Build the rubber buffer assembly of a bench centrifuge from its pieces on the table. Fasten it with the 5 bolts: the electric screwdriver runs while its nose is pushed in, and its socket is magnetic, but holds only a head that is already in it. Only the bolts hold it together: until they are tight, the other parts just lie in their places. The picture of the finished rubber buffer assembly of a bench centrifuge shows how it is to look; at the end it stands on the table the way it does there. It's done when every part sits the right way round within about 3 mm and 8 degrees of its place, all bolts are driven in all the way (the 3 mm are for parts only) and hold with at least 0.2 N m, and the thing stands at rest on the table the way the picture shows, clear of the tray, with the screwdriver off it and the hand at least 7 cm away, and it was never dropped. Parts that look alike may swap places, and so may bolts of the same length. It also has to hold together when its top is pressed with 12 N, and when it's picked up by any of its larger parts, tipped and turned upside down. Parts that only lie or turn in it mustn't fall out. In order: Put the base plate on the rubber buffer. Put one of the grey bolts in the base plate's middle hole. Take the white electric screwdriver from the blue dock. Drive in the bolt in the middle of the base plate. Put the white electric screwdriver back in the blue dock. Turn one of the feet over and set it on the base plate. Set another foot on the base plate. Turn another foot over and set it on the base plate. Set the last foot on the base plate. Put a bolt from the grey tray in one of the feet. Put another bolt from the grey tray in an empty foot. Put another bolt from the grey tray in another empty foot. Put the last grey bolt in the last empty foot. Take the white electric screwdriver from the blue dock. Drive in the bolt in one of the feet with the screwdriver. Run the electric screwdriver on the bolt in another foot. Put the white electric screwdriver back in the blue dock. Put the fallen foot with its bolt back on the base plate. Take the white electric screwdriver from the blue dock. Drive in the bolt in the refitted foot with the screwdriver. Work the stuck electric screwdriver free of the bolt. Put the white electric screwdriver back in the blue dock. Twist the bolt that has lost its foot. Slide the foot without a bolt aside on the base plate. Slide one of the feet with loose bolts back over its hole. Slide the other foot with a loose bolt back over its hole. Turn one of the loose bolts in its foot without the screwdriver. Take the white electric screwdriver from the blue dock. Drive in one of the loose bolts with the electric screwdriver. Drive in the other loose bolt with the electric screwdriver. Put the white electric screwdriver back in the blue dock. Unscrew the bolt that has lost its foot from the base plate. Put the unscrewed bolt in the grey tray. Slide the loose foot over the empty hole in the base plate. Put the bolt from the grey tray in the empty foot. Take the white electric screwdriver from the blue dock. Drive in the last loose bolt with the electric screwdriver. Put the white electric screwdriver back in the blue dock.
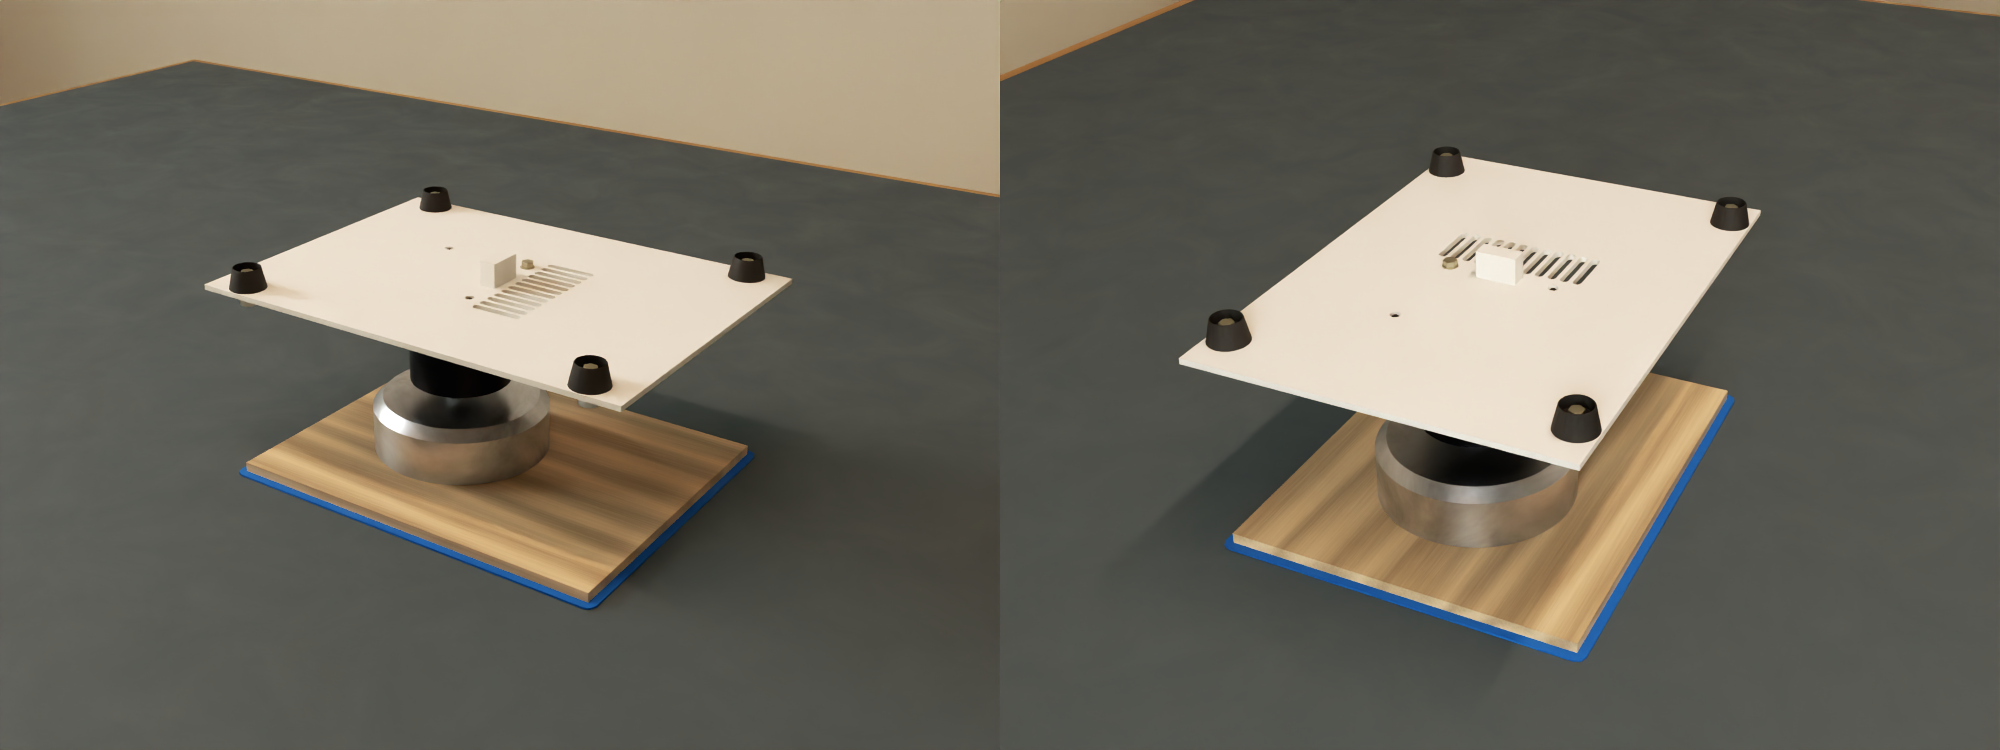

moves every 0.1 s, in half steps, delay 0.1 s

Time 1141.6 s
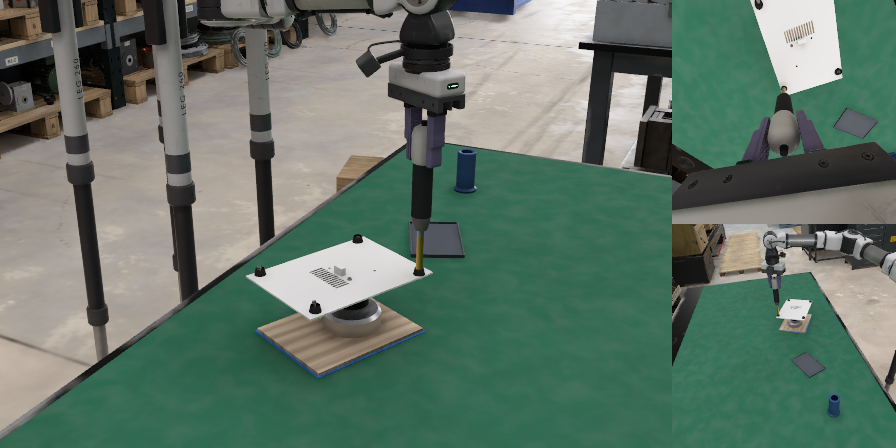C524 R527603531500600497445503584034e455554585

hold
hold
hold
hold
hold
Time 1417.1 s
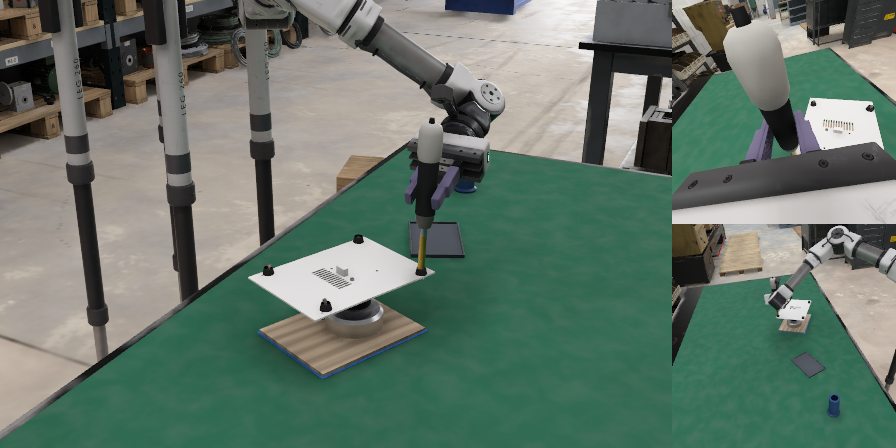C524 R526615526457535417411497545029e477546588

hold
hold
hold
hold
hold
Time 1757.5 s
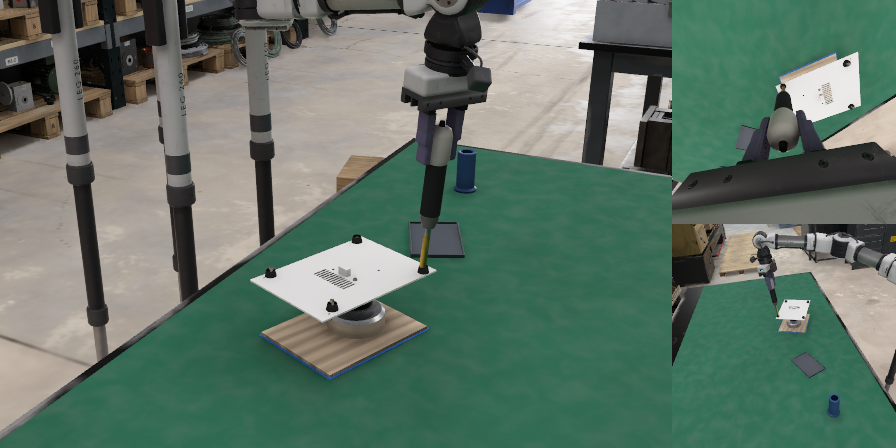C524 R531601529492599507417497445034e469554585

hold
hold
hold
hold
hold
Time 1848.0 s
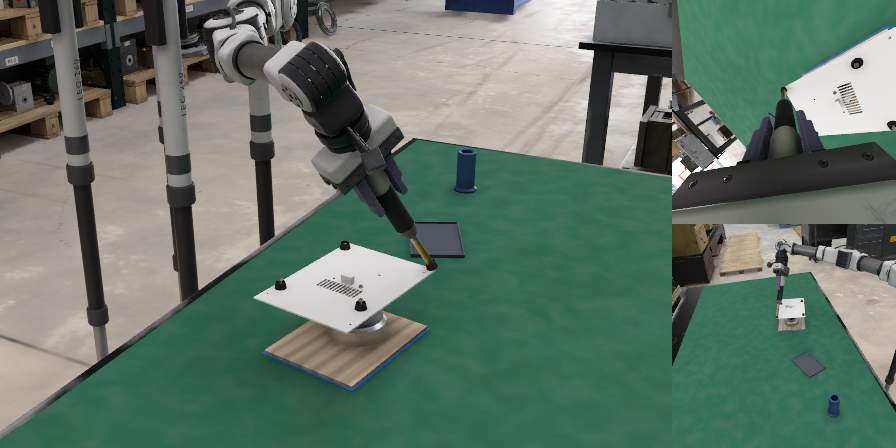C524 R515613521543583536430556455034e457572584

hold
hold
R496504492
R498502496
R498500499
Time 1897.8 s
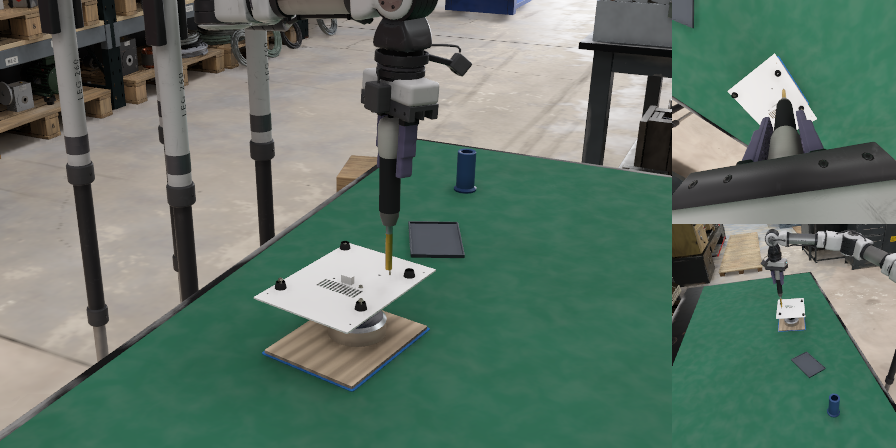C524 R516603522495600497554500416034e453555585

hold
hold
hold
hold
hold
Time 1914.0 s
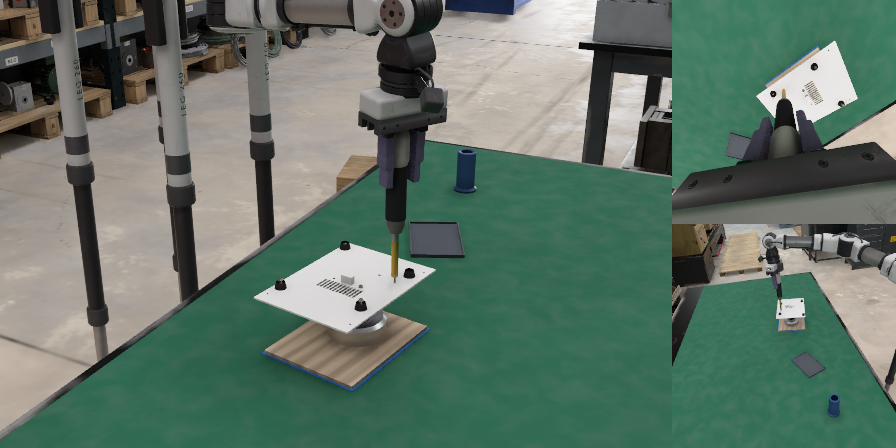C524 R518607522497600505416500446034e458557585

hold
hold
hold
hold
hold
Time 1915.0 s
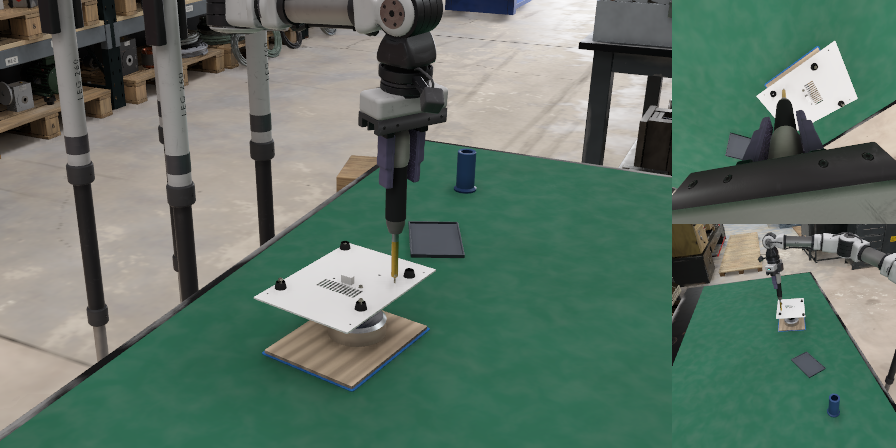C524 R518607522497600505416500446034e458557585

hold
hold
hold
hold
hold
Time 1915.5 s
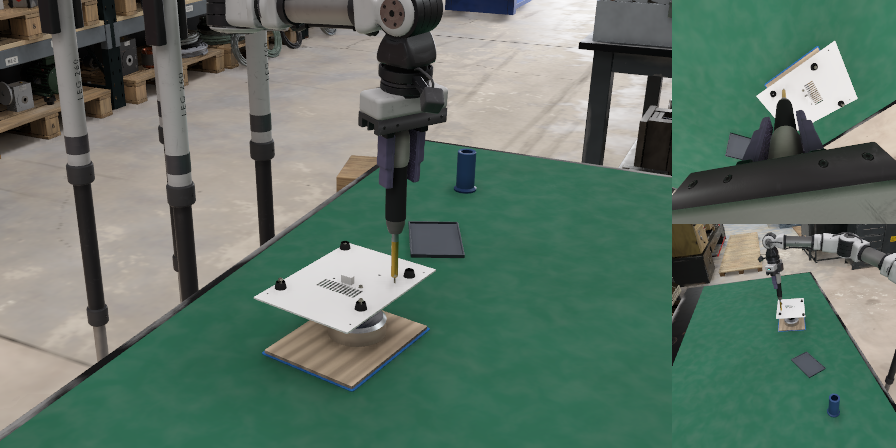C524 R518607522497600505416500446034e458557585

hold
hold
hold
hold
hold
hold
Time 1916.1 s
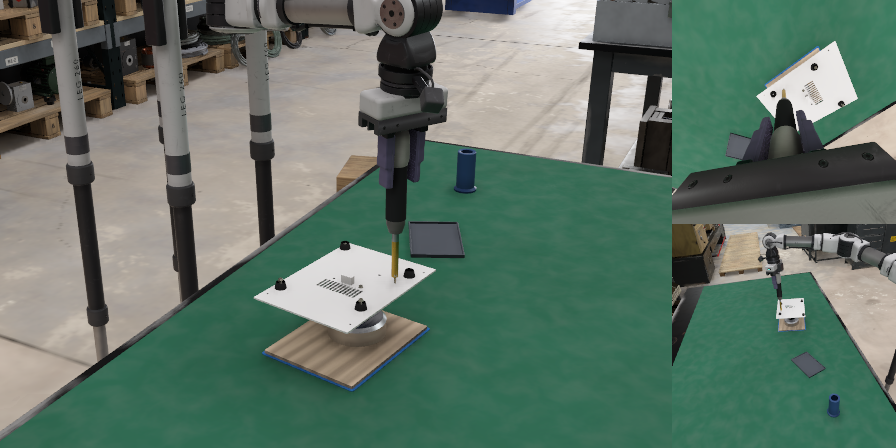C524 R518607522497600505416500446034e458557585

hold
hold
hold
hold
hold
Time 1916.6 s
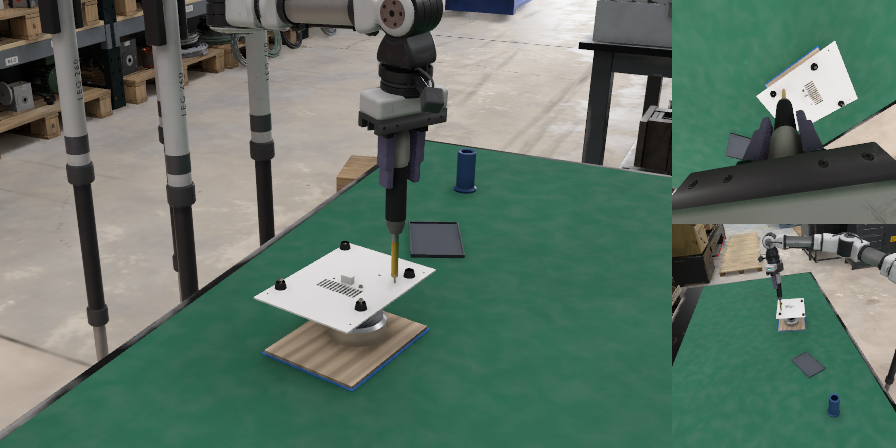C524 R518607522497600505416500446034e458557585

hold
hold
hold
hold
hold
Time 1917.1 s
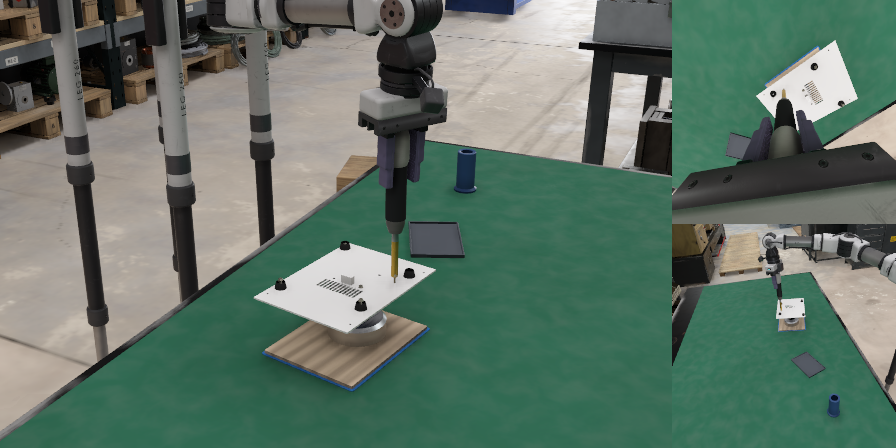C524 R518607522497600505416500446034e458557585

hold
hold
hold
hold
hold
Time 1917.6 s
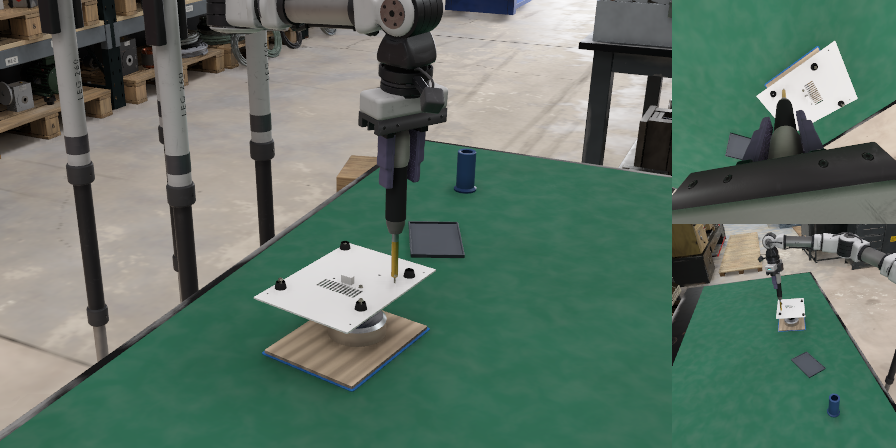C524 R518607522497600505416500446034e458557585

hold
hold
hold
hold
hold
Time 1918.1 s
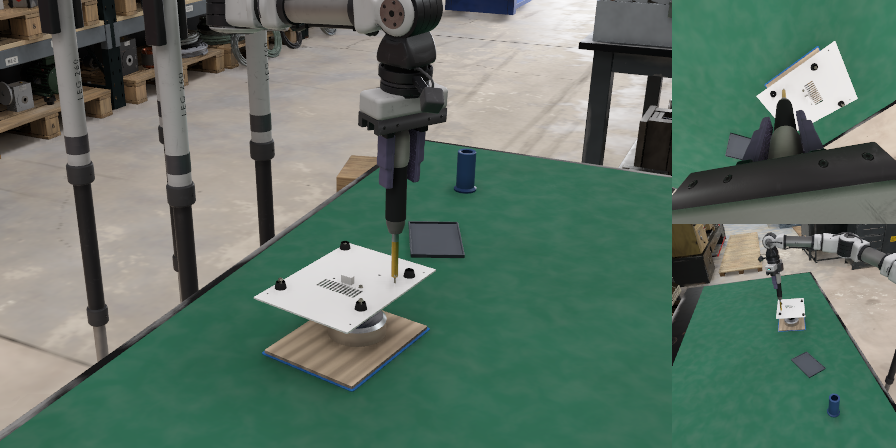C524 R518607522497600505416500446034e458557585

hold
hold
hold
hold
hold
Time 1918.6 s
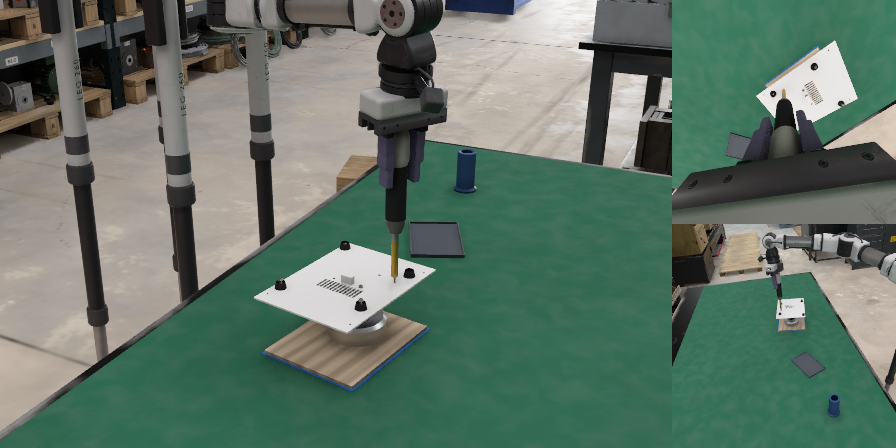C524 R518607522497600505416500446034e458557585

hold
R500500500
R500498500
R500494500
R500488500
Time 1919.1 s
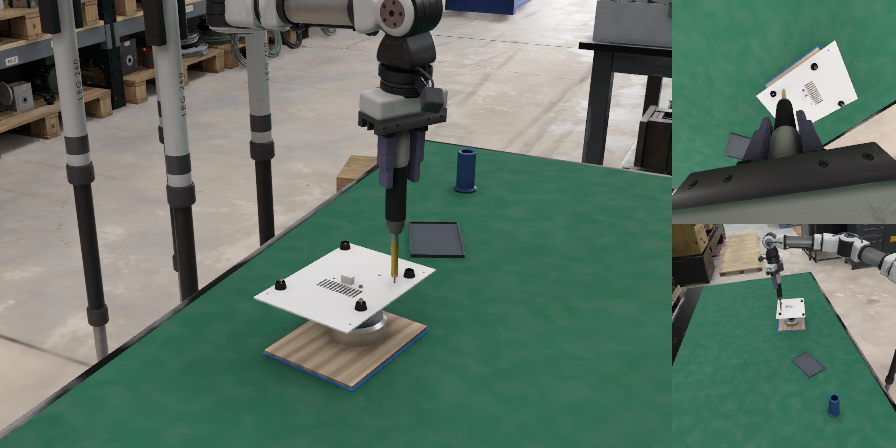C524 R518607522497600505416500446034e458556585

R500484500
R499482502
R500482500
R500486500
hold
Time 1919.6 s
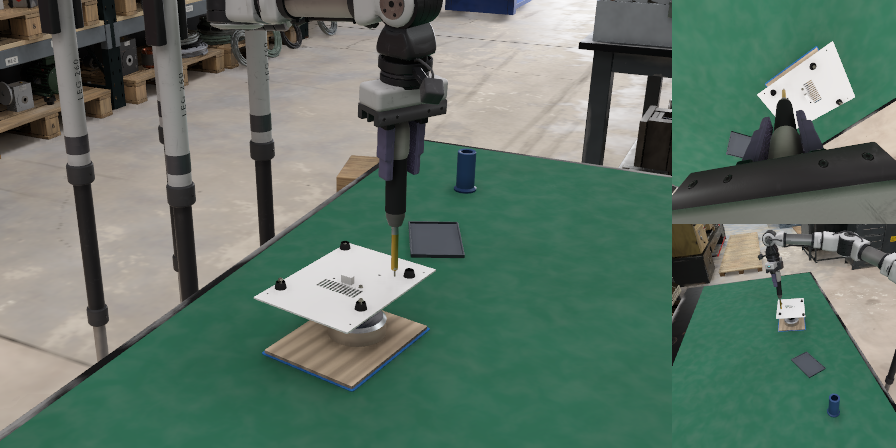C524 R518603522497600505416500446034e459555585

hold
R500496500
hold
hold
R499498502
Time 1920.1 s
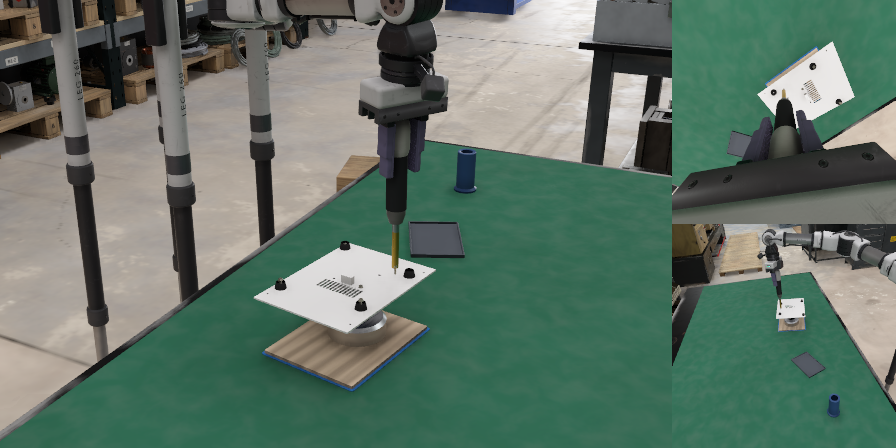C524 R518603522497600505416500446034e459555585

hold
hold
hold
hold
hold
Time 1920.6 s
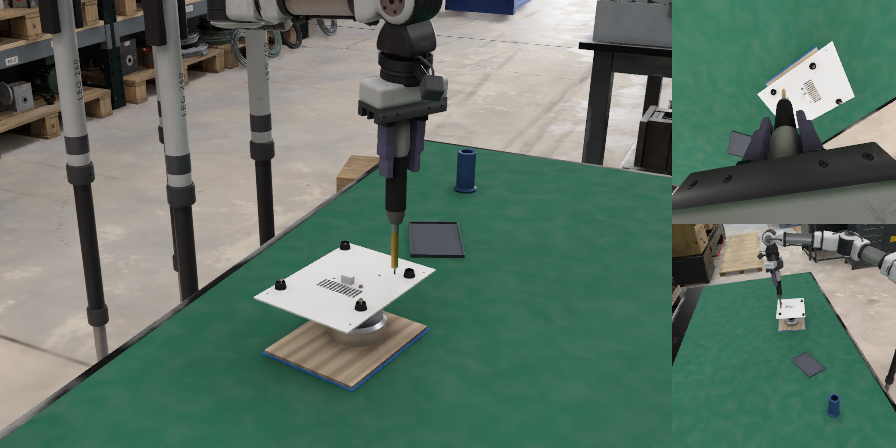C524 R518603522497600505416500446034e458555585

hold
hold
hold
hold
hold
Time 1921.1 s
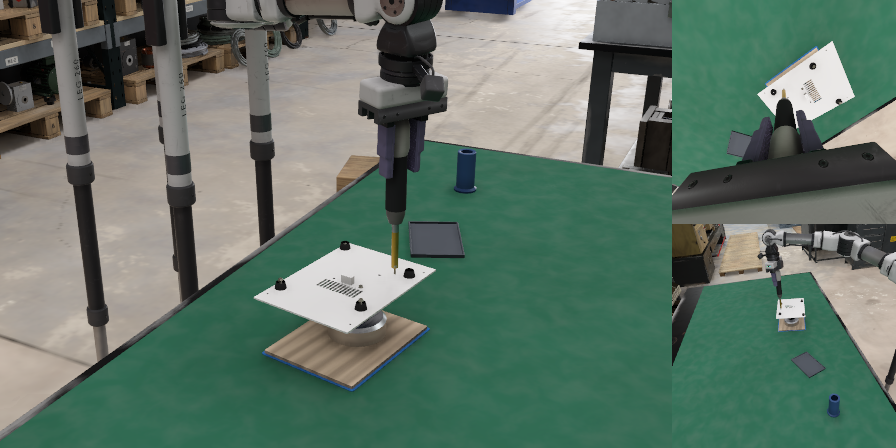C524 R518603522497600505416500446034e458555585

hold
hold
hold
hold
hold
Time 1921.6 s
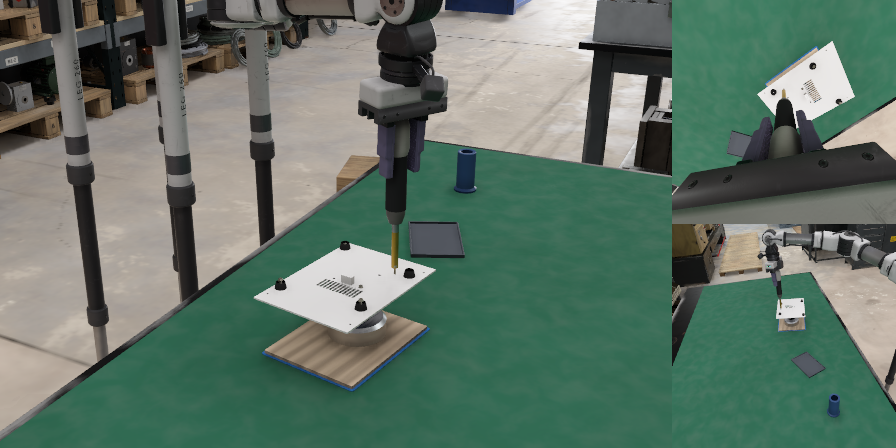C524 R518603522497600505416500446034e458555585

hold
hold
hold
hold
hold
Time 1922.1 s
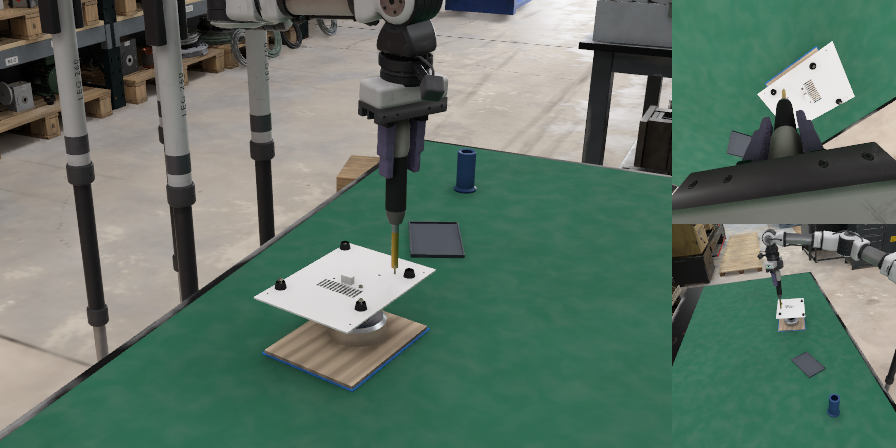C524 R518603522497600505416500446034e458555585

hold
hold
hold
hold
hold
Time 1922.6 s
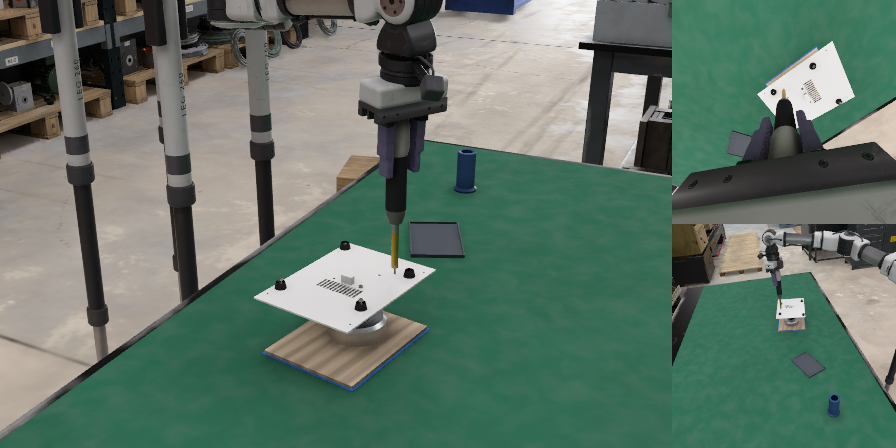C524 R518603522497600505416500446034e458555585

hold
hold
hold
hold
hold
hold
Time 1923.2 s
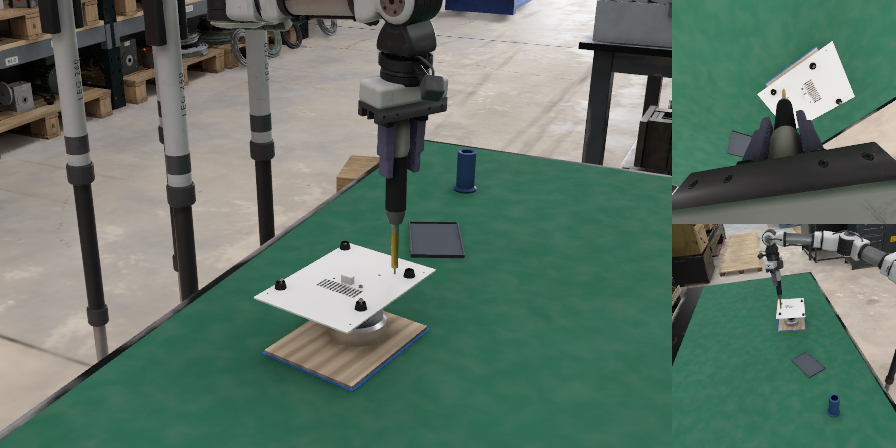C524 R518603522497600505416500446034e458555585

hold
hold
hold
hold
hold
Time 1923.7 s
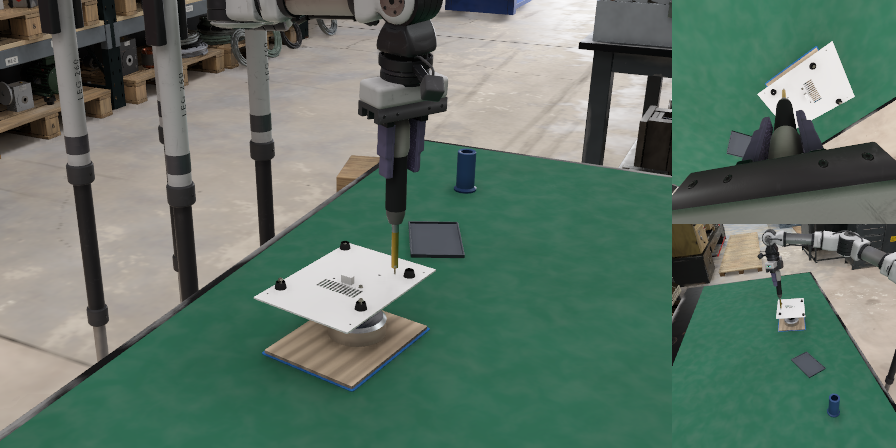C524 R518603522497600505416500446034e458555585

hold
hold
hold
hold
hold
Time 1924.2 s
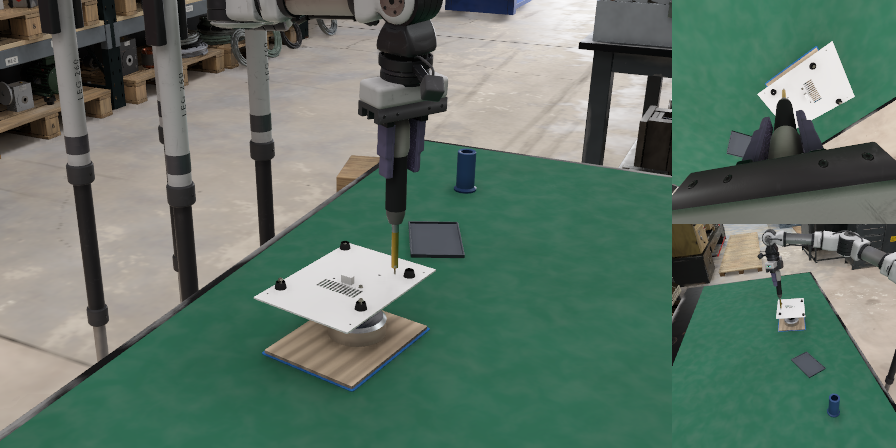C524 R518603522497600505416500446034e458555585

hold
hold
hold
hold
hold
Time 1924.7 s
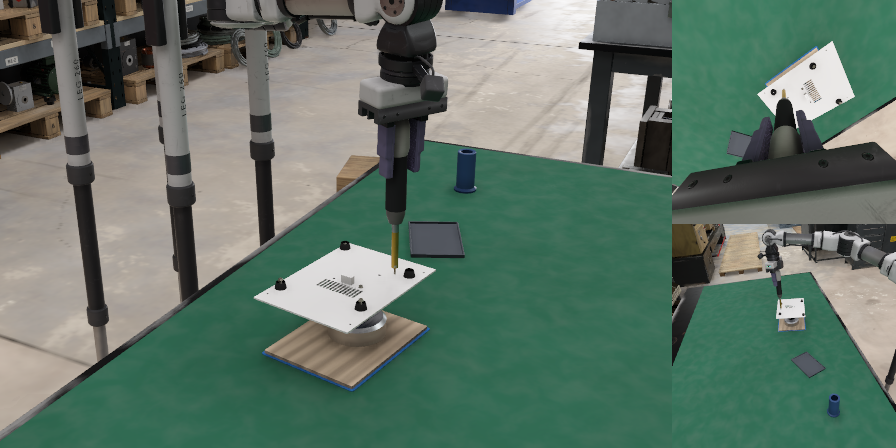C524 R518603522497600505416500446034e458555585

hold
hold
R502498501
R507498508
R514498515
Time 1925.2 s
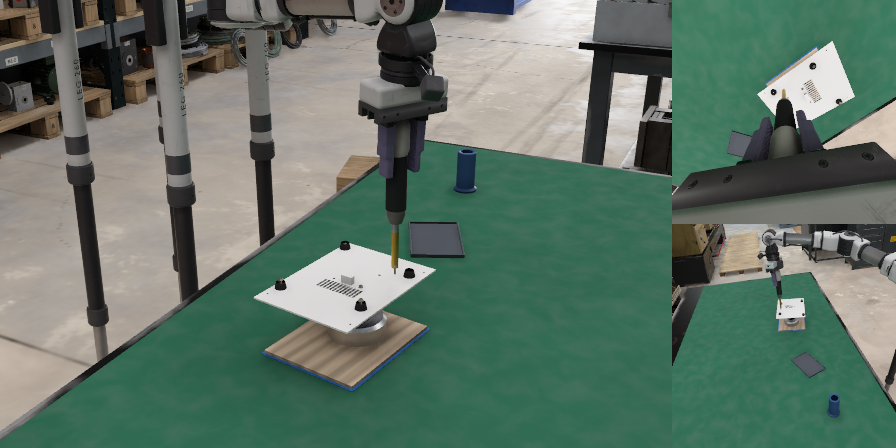C524 R518603522497600505416500446034e458555585

R518498519
R520498520
R521498518
R518498516
R510502510
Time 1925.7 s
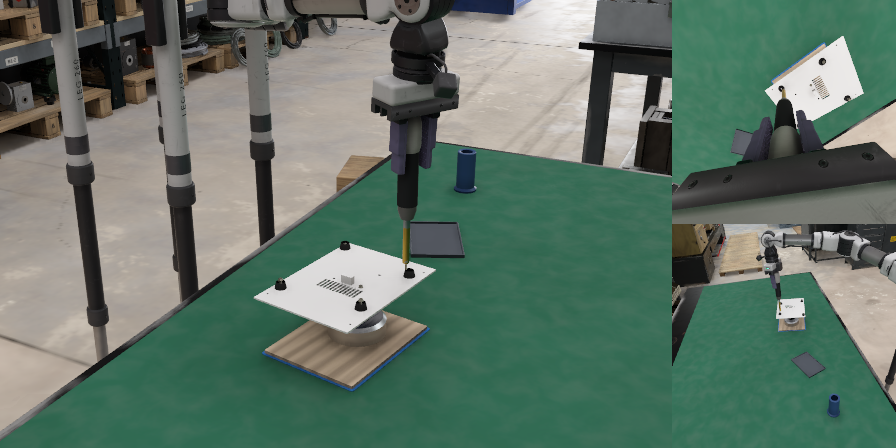C524 R523603527497600505416500446034e459555585

R505506504
R500508500
R501504498
hold
hold
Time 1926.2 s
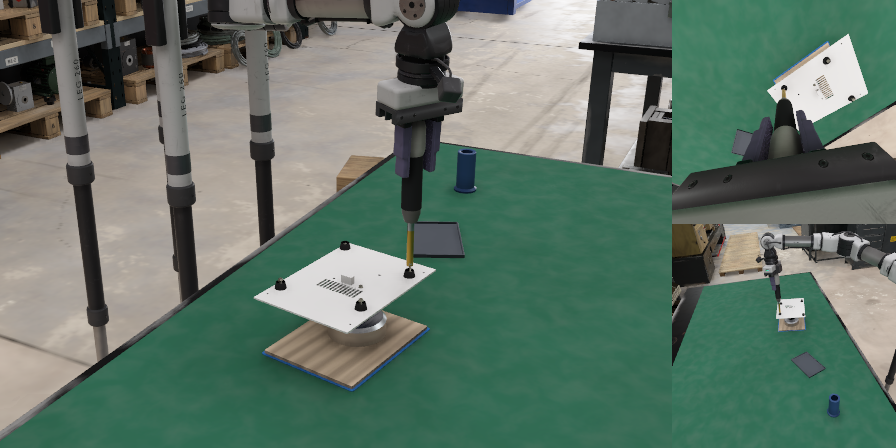C524 R524605527497600505416500446034e459555585

R500498500
hold
hold
hold
hold
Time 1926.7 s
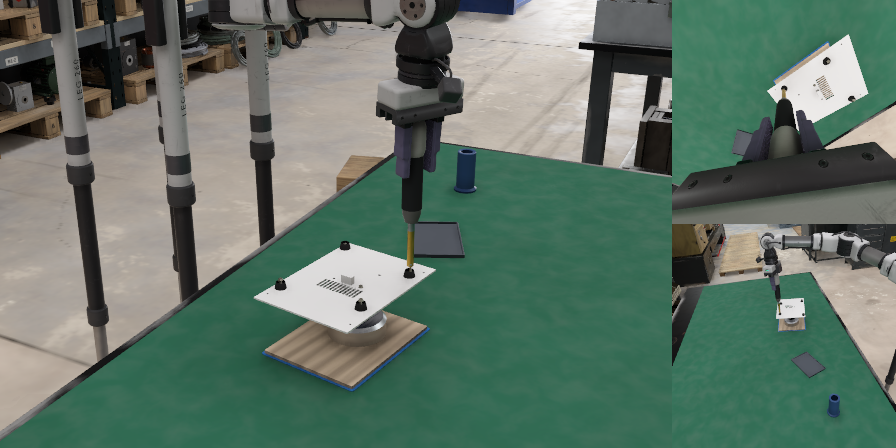C524 R524605527497600505416500446034e459555585

hold
hold
hold
hold
hold
